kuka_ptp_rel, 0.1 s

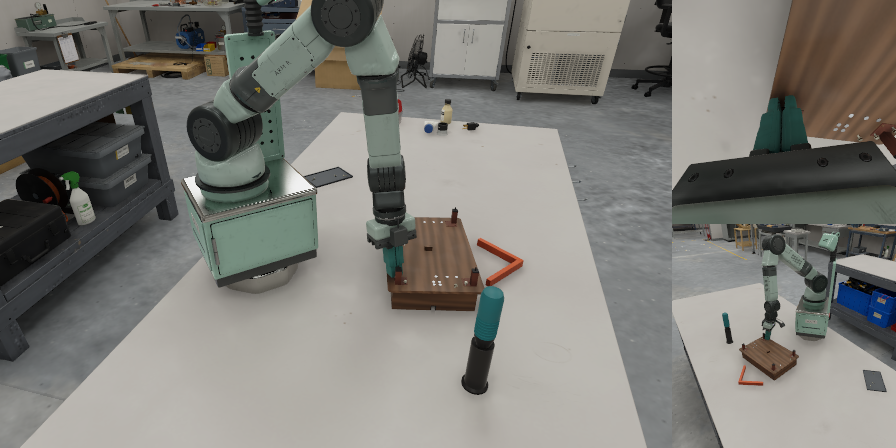R joints -34 45 17 133 78 -18 -27, 255 234 82, 16 3 -99, 10 99 5, 6. Camera 920 -245 697, -76 39 -52, 46 89 -2

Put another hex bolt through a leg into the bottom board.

PTP_REL {A1 0.07, A2 0.14, A3 0.06, A4 -0.02, A5 -0.30, A6 -0.09, A7 0.26}
GRIP(0.0)
